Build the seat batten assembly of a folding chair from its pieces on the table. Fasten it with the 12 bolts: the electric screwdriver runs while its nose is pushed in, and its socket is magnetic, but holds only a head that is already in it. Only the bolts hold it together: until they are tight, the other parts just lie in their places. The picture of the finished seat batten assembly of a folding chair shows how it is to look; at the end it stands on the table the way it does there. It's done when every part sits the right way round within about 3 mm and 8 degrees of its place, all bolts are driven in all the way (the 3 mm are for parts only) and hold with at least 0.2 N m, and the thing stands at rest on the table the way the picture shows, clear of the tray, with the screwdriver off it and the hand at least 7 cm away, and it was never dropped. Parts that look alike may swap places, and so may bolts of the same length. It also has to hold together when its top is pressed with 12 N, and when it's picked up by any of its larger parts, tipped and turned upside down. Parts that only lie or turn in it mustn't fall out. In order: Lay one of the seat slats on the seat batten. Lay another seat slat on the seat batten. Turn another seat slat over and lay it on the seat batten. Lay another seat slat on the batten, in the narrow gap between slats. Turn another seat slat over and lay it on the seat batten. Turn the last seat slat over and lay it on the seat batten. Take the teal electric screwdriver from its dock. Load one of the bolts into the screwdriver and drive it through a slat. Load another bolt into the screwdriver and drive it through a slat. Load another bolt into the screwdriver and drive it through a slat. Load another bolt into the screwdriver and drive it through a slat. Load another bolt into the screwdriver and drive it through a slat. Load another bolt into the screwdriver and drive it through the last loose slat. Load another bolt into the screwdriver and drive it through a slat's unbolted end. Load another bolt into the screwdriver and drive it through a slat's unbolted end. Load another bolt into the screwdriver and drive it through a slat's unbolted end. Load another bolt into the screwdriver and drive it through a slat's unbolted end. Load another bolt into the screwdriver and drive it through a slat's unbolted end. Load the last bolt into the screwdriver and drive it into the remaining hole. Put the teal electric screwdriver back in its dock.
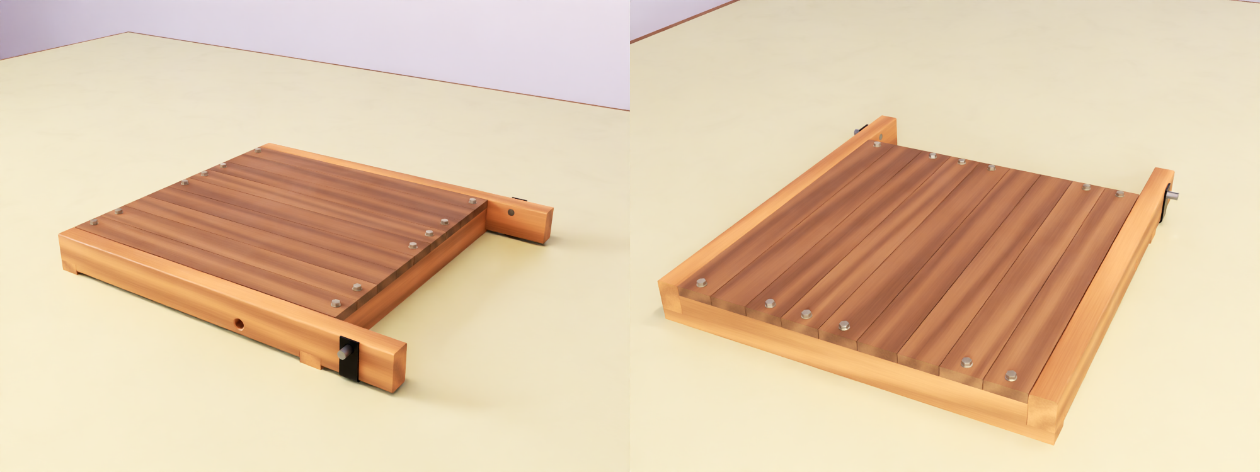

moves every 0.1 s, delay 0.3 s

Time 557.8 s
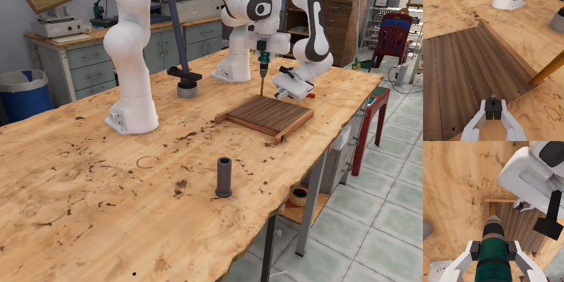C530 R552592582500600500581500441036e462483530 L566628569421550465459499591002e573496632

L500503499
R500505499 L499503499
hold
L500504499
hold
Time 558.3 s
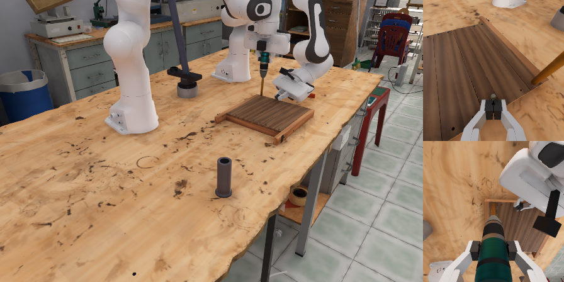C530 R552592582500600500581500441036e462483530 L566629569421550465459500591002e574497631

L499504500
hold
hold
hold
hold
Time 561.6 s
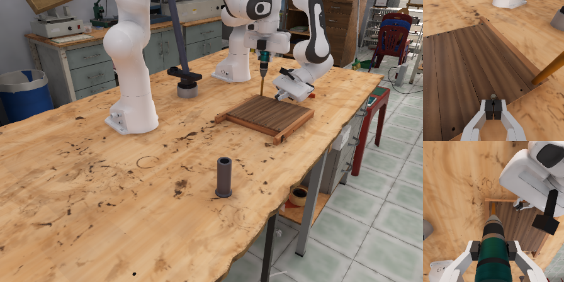C530 R552591582500600500581500441036e461483530 L566629568421550465459500591002e574497631

R527463483 L510468497498497503500
R537473475500500500500 L520463494495495508500
R543480469 L533471489492491514500
R543482469 L541481485489488518500
R540483470 L544487483488487520500
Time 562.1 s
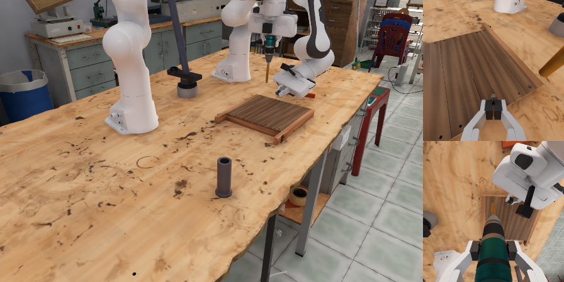C530 R558573578500600500581500442036e456480529 L567622568421548463457500590002e571494634

R536485471 L538488483489488518500
R531487475 L522488484491491513500
R524489482 L507487486494494508500
R517491488 L497490489497497504500
R510495493 L495494493
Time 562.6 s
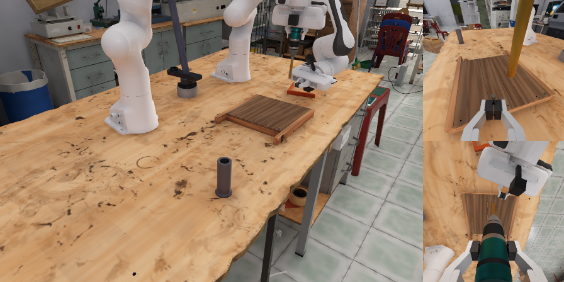C530 R579564562500600500581500442036e468486525 L586611560420518442441500581002e583501638

R505497497 L496498496
hold
L500500500
hold
hold
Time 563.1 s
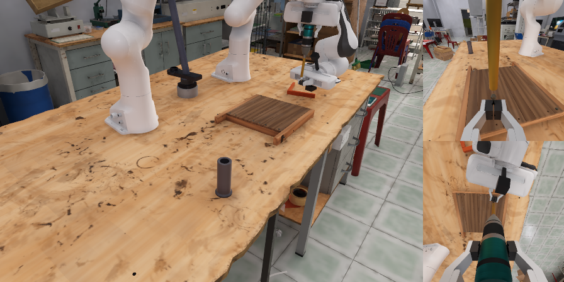C530 R587561556500600500581500442036e473489523 L586607555423509437437500578002e584502638

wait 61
L500499500
L501497499
L501495499
L500492499
L499492500
L500494500
L501497500
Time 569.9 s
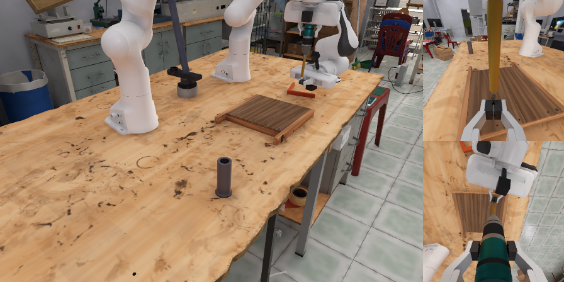C530 R587561556500600500581500442036e473489523 L587606555423509437437500578002e584501638

L502497498
L502498499
L501498501
L499498502
L497497502
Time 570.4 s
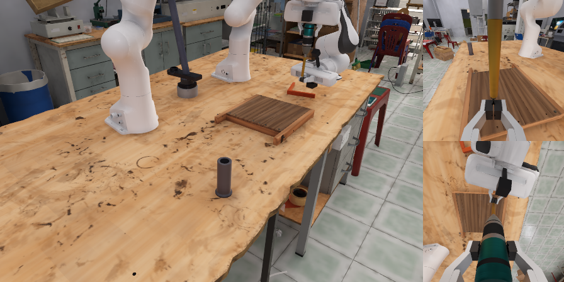C530 R587560556501600500581499441036e473489523 L587604555423510437437500578002e583500639

L496498501
L496498499
L498498497
L500499497
L502499497
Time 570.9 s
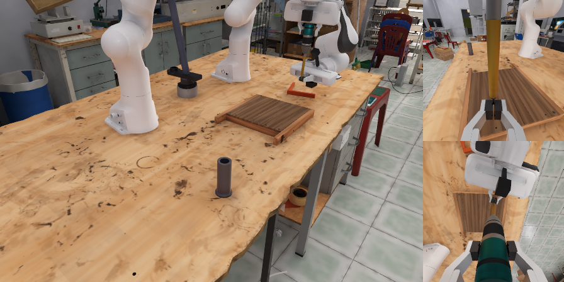C530 R587560556500600500581500442036e473489523 L586603556423510437437500578002e582499639

L502499499
L502499501
L502499503
L501498503
L500497501
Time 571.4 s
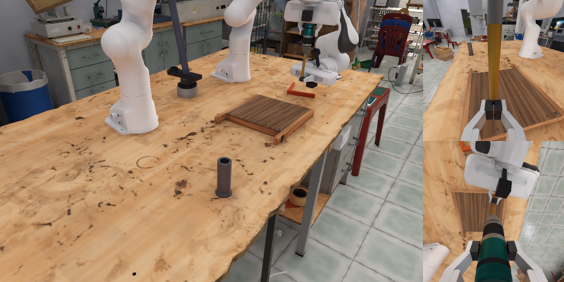C530 R587560556500600499581499441036e473489523 L586603555423510437437500578002e582500639

L499496499
L499496499
L499496500
hold
L500500500
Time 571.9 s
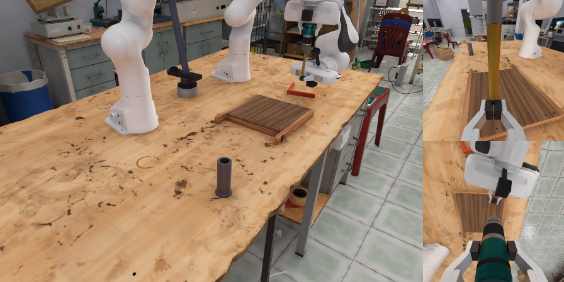C530 R587560556500600500581500442036e473489523 L586602555423510437437500578002e582499639

L500504500
L499505500
hold
L500501500
hold
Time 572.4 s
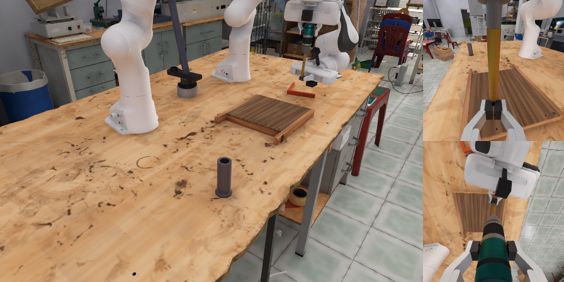C530 R587560556500600500581500442036e473489523 L586602555423509437437500578002e582499639

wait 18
L500500500500500500515
L500500500500500500508
hold
hold
hold
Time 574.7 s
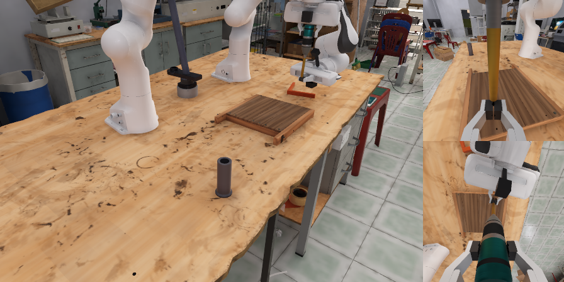C530 R587561556500600500581500442036e473489523 L586603555423509437437500578002e582499639

hold
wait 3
L503501503
L509503508
R498497501 L518507517500501499500
R496493503 L524510525500502497500
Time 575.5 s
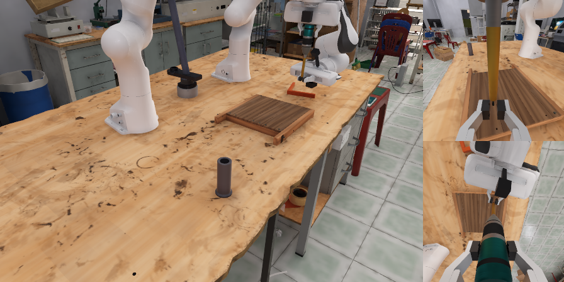C530 R587561556500600500581500442036e473489523 L586603555423509437437500578010e582499639

R489497509 L526510535500505493500
R479508517 L522508545501509489500
R470518523 L519505551501512485500
R465521526 L518503552501513483500
R463521526 L518504550501514483500
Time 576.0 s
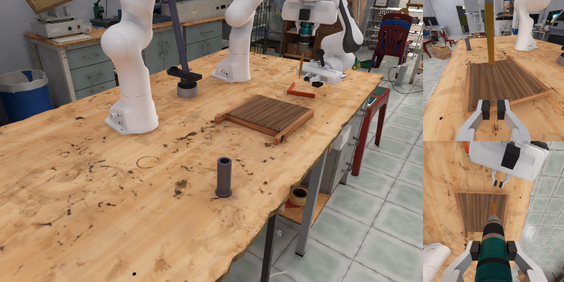C530 R584560558500600500581500441036e471488524 L596607568420515441441504581010e586501642

R463521528 L518506550501514483500
R465522525 L517507551501514483500
R468523523 L517505552501514483500
R477524516 L518505552501514483500
R487524509 L519507552501514483500
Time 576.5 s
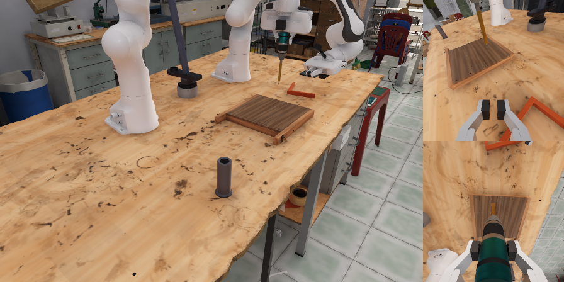C530 R566571572501600500581499441036e461483527 L606610595417540460464517592010e583496648

R495522502 L519508552501513483500
R499516501 L519508551501513483500
R500508500 L519507551502513483500
L518507551502514483500
L519507551501514482500
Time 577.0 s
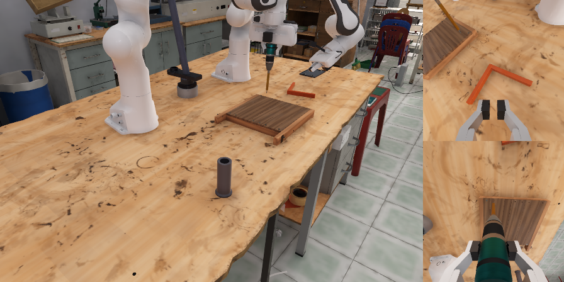C530 R557584578500600500581500442036e460482529 L615614622426564479492523597010e578491653

L521506552501514482500
L522505553501513483500
L521505553501513483500
L520506553501513482500
L520506552501513482500
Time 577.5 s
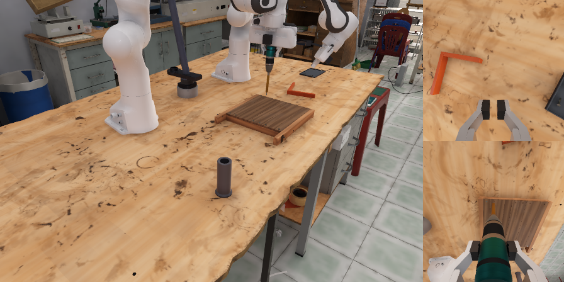C530 R557585578500600500581500442036e461483529 L625617649445584496523520595010e573486659

L520507552502513482500
L520508552502513482500
L518508551501513482500
L517506550501513482500
L517504548501513483500
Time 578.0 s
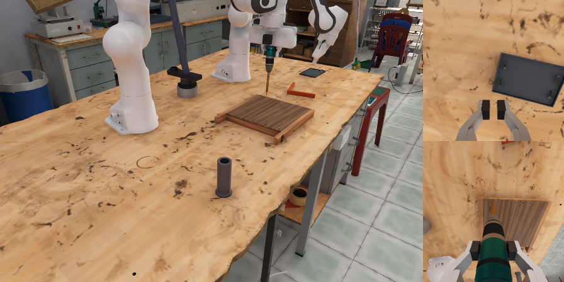C530 R557585578500600500581500442036e461482529 L636621676473596507548508587010e570484665

L517505547501512484500
L513511537500509487500
L508519523500505491500
L504521509
L502516503501501498500
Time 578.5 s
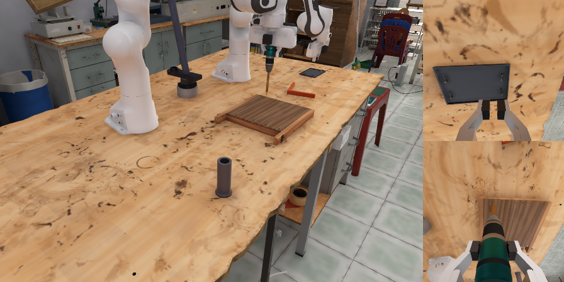C530 R557585578500600500581500442036e461482529 L645624701503599510567491574010e573486673

L502508501
hold
hold
hold
hold
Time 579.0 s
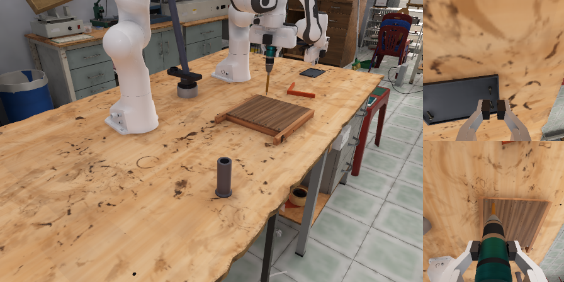C530 R557585578500600500581500442036e461483529 L646631705509599510569486571010e580491677

hold
hold
hold
hold
hold
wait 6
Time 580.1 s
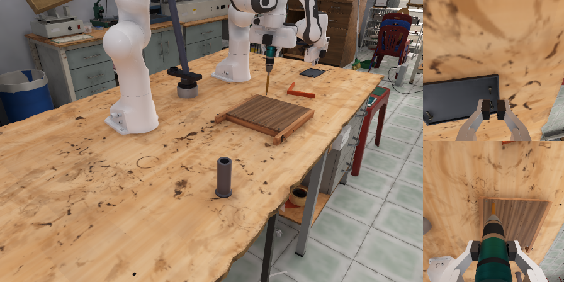C530 R557585578500600500581500442036e461483529 L646631705509599510569486571010e580491677

hold
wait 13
R500500500 L500503499
R501502499 L500509499499499499500
R501504499 L501514499499498499500
R500505499 L501515499
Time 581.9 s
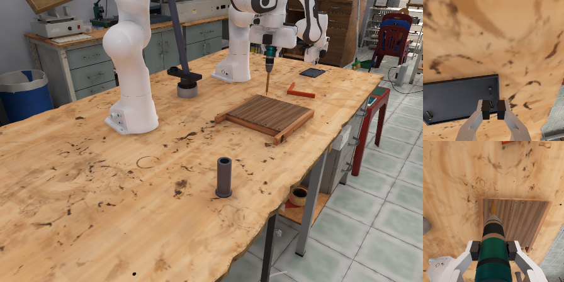C530 R557585578500600500581500442036e461483529 L646631705509599510569486571010e580491677

R500504499 L501512499
R500504499 L500508500
R500502500 L500504500
R500501501
hold
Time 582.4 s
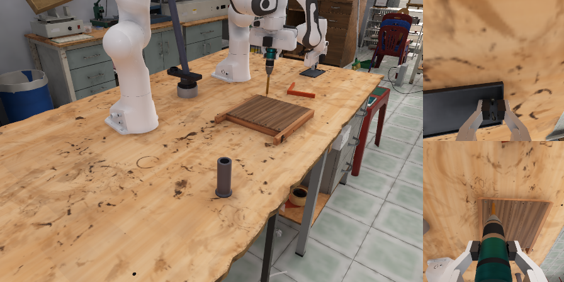C530 R557588577500600500581500442036e462483529 L647637705510599510567486573010e585495678

R499500501
R498500500 L500500500
R499500498
hold
R503499498
